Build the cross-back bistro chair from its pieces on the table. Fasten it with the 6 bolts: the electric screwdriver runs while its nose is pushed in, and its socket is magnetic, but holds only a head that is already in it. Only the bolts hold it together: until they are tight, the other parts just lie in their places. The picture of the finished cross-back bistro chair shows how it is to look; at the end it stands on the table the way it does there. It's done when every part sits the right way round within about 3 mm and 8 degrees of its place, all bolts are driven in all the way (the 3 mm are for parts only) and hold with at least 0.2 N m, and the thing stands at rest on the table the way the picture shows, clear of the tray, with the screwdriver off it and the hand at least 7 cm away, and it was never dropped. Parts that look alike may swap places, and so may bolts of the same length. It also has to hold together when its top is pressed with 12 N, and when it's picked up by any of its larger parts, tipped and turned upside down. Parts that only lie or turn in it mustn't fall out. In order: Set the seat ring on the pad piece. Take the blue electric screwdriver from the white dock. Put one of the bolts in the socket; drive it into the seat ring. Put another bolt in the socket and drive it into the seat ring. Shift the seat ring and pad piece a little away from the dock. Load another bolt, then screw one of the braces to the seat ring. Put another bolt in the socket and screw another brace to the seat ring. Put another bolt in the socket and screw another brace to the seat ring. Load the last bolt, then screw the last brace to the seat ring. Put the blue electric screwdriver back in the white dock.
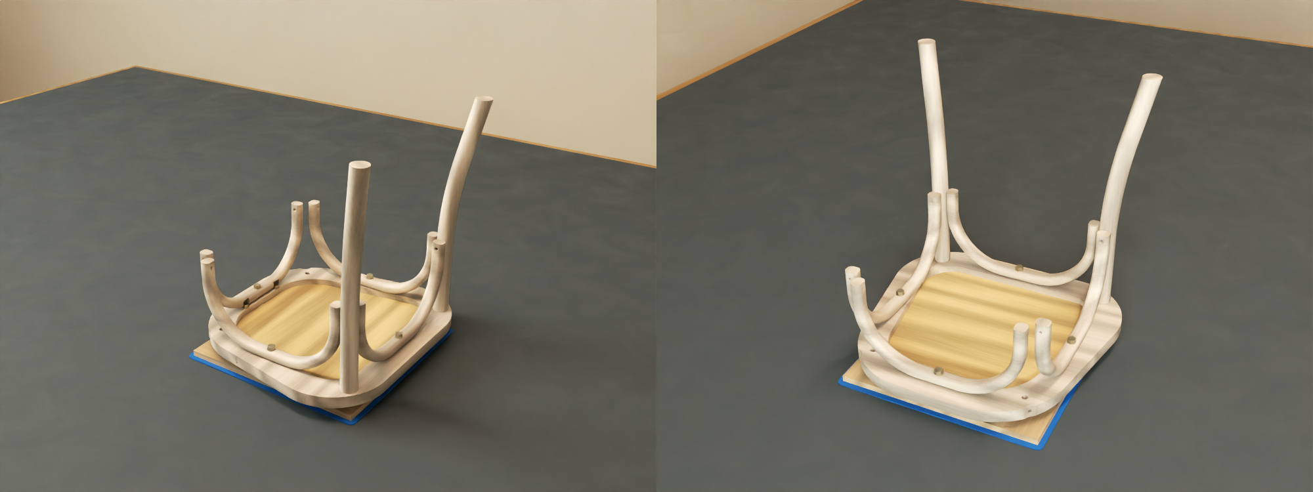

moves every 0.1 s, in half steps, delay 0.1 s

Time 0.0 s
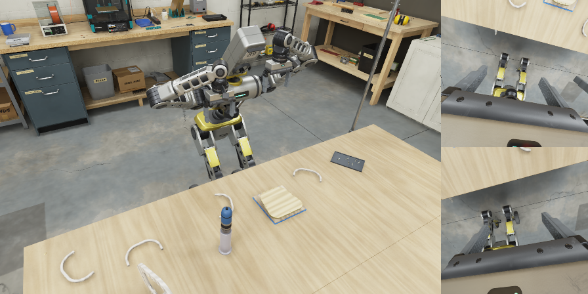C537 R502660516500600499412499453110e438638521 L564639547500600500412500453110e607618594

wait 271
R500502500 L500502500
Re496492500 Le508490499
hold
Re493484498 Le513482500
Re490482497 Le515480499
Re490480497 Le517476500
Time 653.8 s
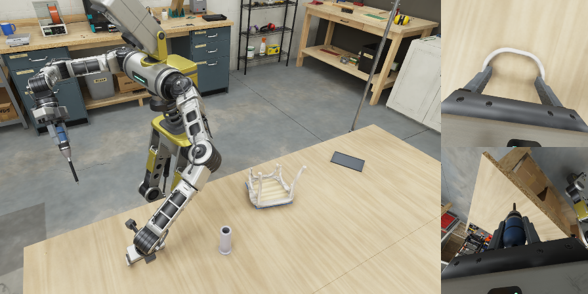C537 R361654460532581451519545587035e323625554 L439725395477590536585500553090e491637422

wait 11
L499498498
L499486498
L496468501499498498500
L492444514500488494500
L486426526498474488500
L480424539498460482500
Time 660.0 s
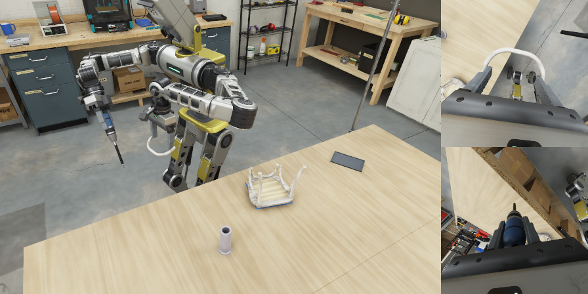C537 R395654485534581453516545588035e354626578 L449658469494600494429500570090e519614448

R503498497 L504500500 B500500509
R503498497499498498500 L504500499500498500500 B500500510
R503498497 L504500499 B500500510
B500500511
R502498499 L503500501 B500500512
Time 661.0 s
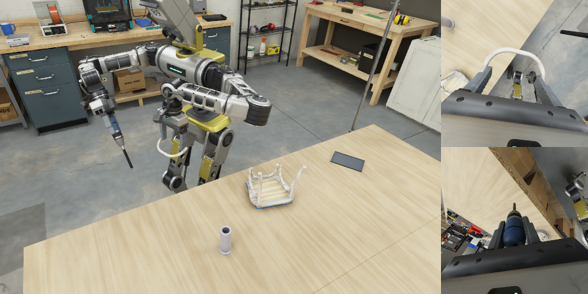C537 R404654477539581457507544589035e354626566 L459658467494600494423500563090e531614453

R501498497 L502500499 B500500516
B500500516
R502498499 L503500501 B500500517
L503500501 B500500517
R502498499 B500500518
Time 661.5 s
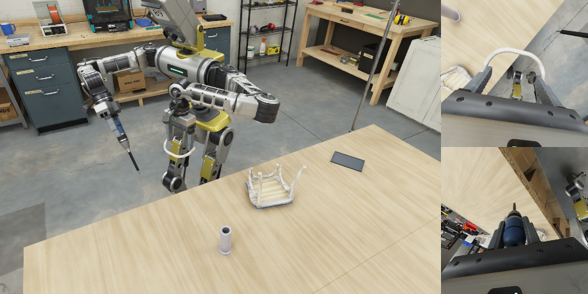C537 R410654473541581459501544590035e355626559 L466658466495600493418500558090e538614457

R502498499 L502500499 B500500518
R502498499 B500500518
B500500518
B500500518
B500500518
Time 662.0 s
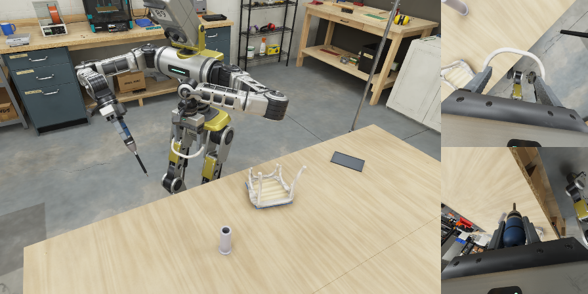C537 R417654469544581462495544589035e356626550 L473658466495600493415500552090e546614462

B500500518
B500500518
B500500518
B500500517
B500500517
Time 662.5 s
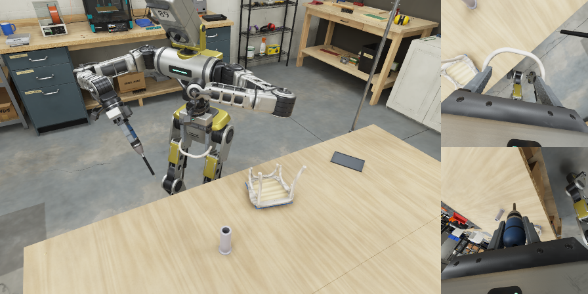C537 R424654465547581465489544589035e358626542 L480658466496600493411500546090e553614467

R498498501 B500500517
B500500517
B500500516
R499498503 L498500501 B500500515
L497500499 B500500515
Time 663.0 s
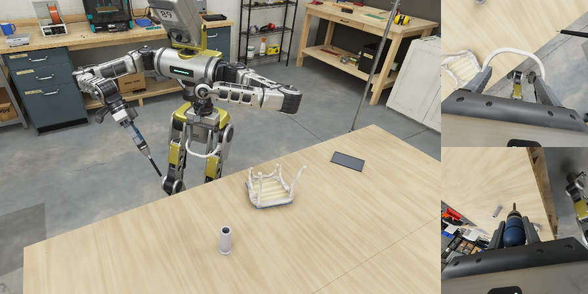C537 R431654462549581468484544588035e359626535 L487658467496600492409500541090e560614472

R496498501 L497500499 B500500514
L498500501 B500500513
B500500513
R498498501 L498500501 B500500512
R496498501 L497500499 B500500511
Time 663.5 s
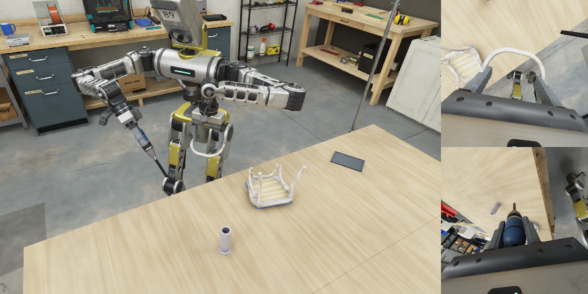C537 R436654461550581471479544587035e361626530 L491658468497600492407500536090e564614477

R496498501500502500500 L496500500500502500500 B500500510
R497498503 B500500510
L498498501 B500500509
R496498501 L497498499 B500500508
R496498501 L496500500 B500500507
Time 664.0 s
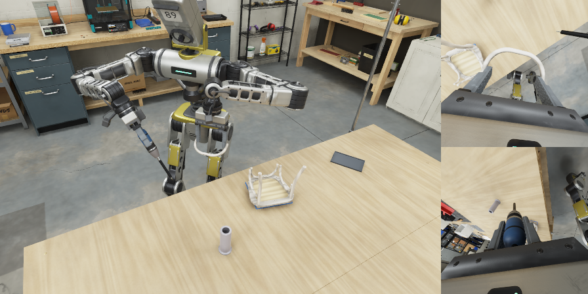C537 R439654460551581472476544587035e362626526 L494658468497600492406500533090e567614480

R496498501 L496500500500502500500 B500500505
R496498501500502500500 B500500504
R496498501 L497500499 B500500504
R496498501
R496498501 L497500499 B500500501
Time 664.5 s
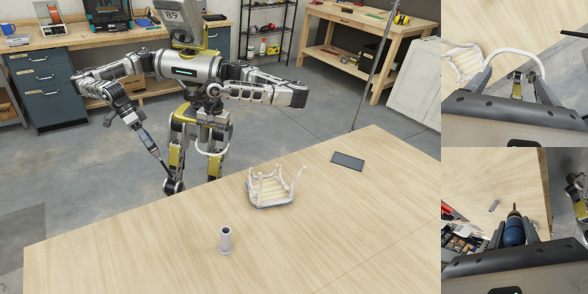C537 R440654459551582473476544586035e362626524 L495658469497600492405500532090e568614481

B500500503
R504498500 L503500503 B500500514
R521498494497496499500 L519500506500496500500 B500500528
R535498491498492501500 L531500508500492500500 B500500534
R528498494500494500500 L524500506 B500500526
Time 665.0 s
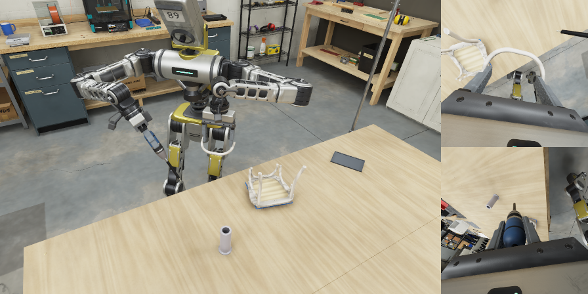C537 R448654457553581476469545584035e365626519 L503658471498600492403500525090e573614486

R498496501500500500500 L500500500500500500500
R470498505499506498500e478494516 L476498494499506498500 B500500502
R464498507499508498500 L471498491499508498500e477492477
R481498505 L483500494 B500500502
B500500504
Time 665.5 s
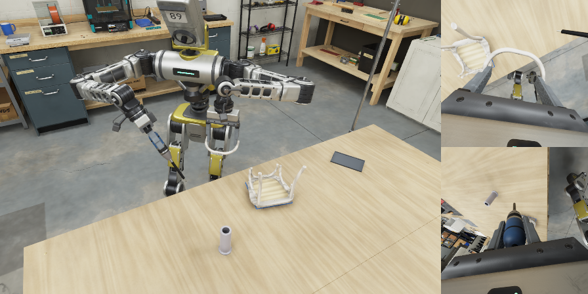C537 R450654457554581477468545584035e367625515 L504658471498600492403500524092e576614490

R502502499 L503502501 B500500506
R504498499 B500500506
L503498501 B500500507
R503496501 B500500508
R504498499500498500500 L503500501500498500500 B500500509
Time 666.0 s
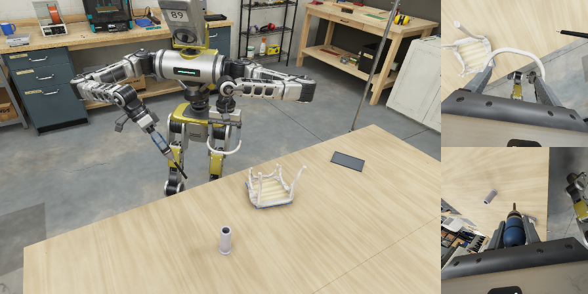C537 R453654456554581478466545583035e368624513 L506658472498600492402500522090e577613492

R504498499 L503500503 B500500509
L505500502 B500500510
R503498501 B500500512
R504498500 L503500501 B500500513
R504498500 L503500501500498500500 B500500513
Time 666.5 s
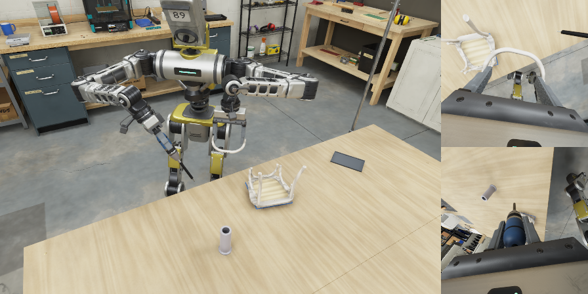C537 R458654455555581481462544581035e370624508 L511658474499600492401500517090e580613497

R502498499 L503500501 B500500513
R502498499499498498500 B500500514
L503500501 B500500515
R503498501 B500500516
R503498501 L503500501 B500500516
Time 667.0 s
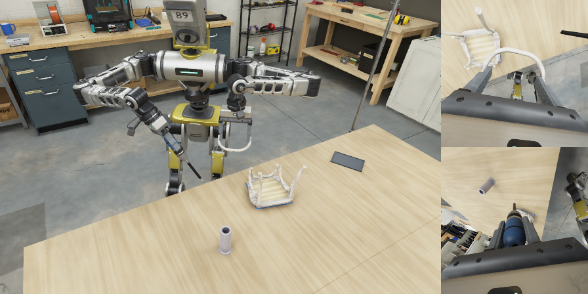C537 R465654455556581484457545579035e374624503 L517658476499600491401500511090e584613503

R502498499 B500500517
R502498499 L501500502 B500500517
L501500502500498500500 B500500517
B500500517
R500498500500498500500 B500500518
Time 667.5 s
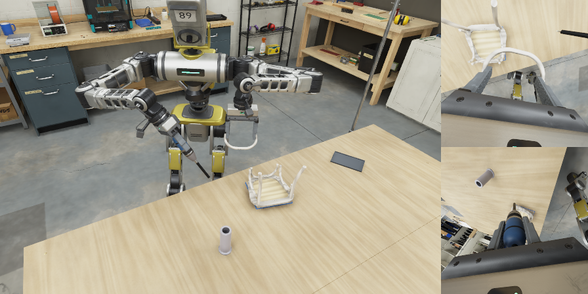C537 R473654455557581488453545576035e379624496 L523658479500600491400500504090e589613511

L503500501 B500500518
R502498499 B500500518
B500500518
B500500518
B500500518
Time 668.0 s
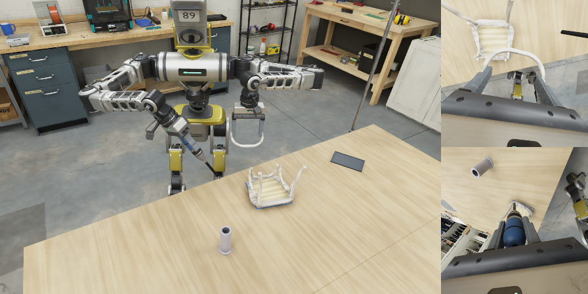C537 R481654455558581492447545572035e385624490 L529658483500600491400500497090e593614519

B500500518
B500500518
B500500518
R498498501 B500500517
L497500499 B500500517
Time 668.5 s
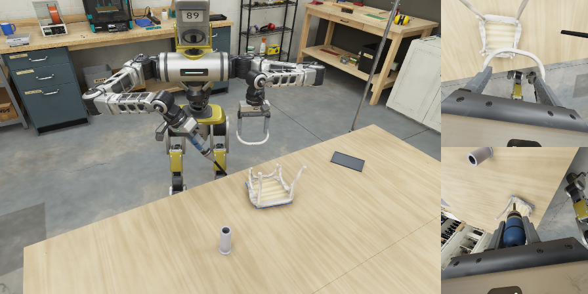C537 R489654455558581496442545568035e390624484 L535658487501600491401500490090e596614527

R498498501 B500500516
R498498501 B500500516
R498498501500502500500 B500500515
R498498501 L497498499 B500500515
R497498499 L497498499500502500500 B500500514
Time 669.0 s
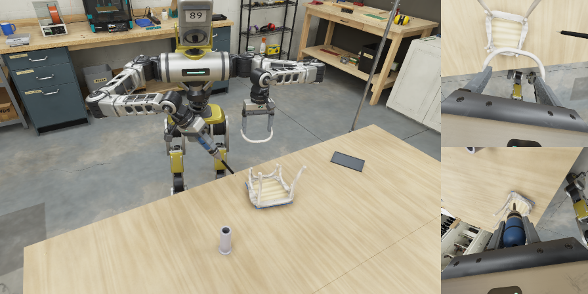C537 R495654457558581499438544565035e395624479 L539658491501600492401500484090e598613535

R496498500 B500500513
L499500498 B500500512
R498498501 L497500499 B500500512
R497498499 B500500511
R496498500 L497500499 B500500510
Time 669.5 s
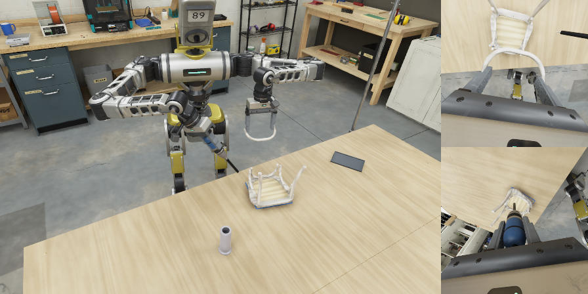C537 R500654458558581502435544562035e399624476 L543658494502600492402500480090e599613540

R496498500499502498500 L497500499500502500500 B500500509
L497500499 B500500509
R497498499 L499500498 B500500508
R496498500 L499500498 B500500506
R496498500500502500500 L497500497 B500500505
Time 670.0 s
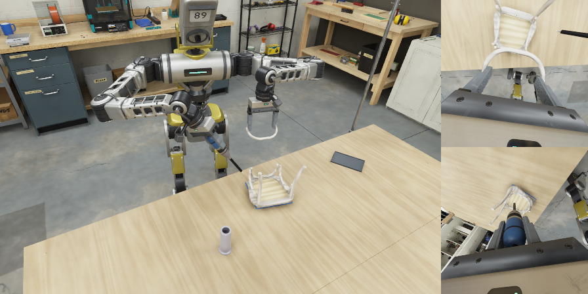C537 R503654458558581503434545560035e402625474 L545658495502600492402500478090e600613544

R496498500 L495500498500502500500 B500500504
R496498500 L497500499 B500500503
R496498500 L499500498 B500500502
L497500497
L497500499 B500500505
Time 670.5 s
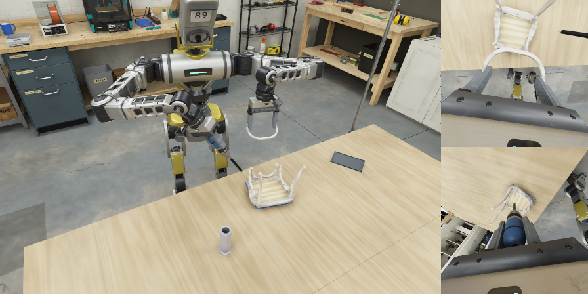C537 R503654459558581504434545560035e402625473 L545658496502600492403500478090e600613545

R507498502500498500500 L507500506500498500500 B500500517
R524498506500494500500 L517500517498494501500 B500500530
R534498511500492500500 L523500521498492501500 B500500533
B500500521
R490498497500504500500 L493498494502502499500
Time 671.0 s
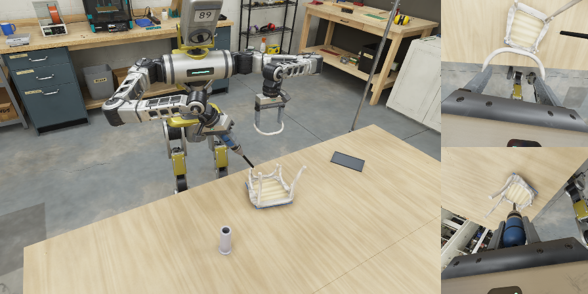C537 R517654463557582511427544552035e413625467 L554658505503600491406500466090e602614558

R468496488499508498500 L480498480502508499500 B500500500
R470496488499506498500 L482500481 B500500501
R488498496 L493502492500504500500 B500500503
B500500505
R503500501 L501500502 B500500506
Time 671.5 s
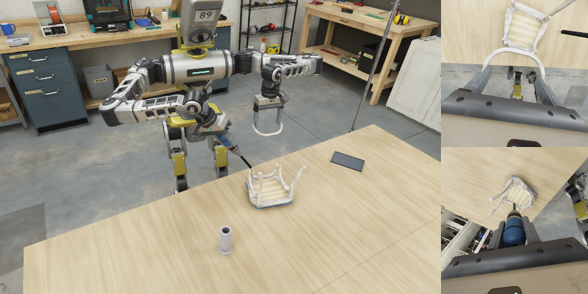C537 R513654462558581509429545554035e411625467 L551658502503600492405500469090e602614556

L501498502500498500500 B500500506
R503498501 B500500507
L503500501 B500500508
R503498501 L503500503 B500500509
R503498501 L501500504 B500500510
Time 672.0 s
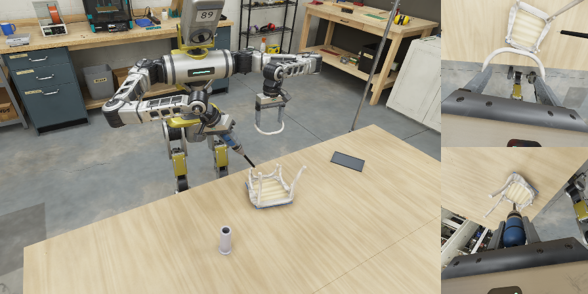C537 R516654463557581510427545552035e414625465 L553658505503600492406500466090e602614560

R503498503500498500500 L501500504500498500500 B500500511
R503498503 L501500504 B500500512
R503498501 L501500504 B500500513
R503498501 L501500504 B500500513
R503498501 B500500514
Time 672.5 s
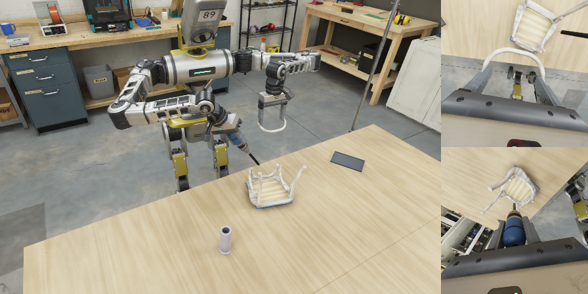C537 R522654466556582513424545548035e420625463 L556658509503600492408500461090e602614566

L501500502 B500500514
R503498501 B500500515
R503496501502498499500 L501500502500498500500 B500500516
L503500501 B500500517
R501498502 L503500501 B500500517
